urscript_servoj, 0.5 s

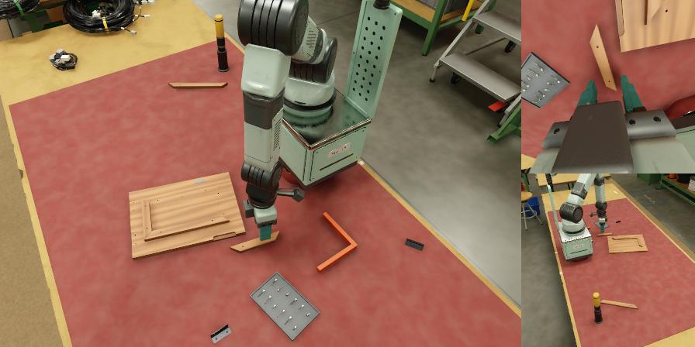R joints -38 44 0 133 7 3 46, 269 175 830, 1 0 -100, -28 -96 -1, 45. Camera 552 655 1690, -33 -57 -76, -86 51 -1
servoj([-0.6568, 0.7761, -0.0077, 2.3147, 0.1289, 0.0491, 0.8098])
rq_move(132)

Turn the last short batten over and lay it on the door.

servoj([-0.6131, 0.8969, 0.0006, 2.2316, 0.0658, 0.0129, 0.7363])
rq_move(162)
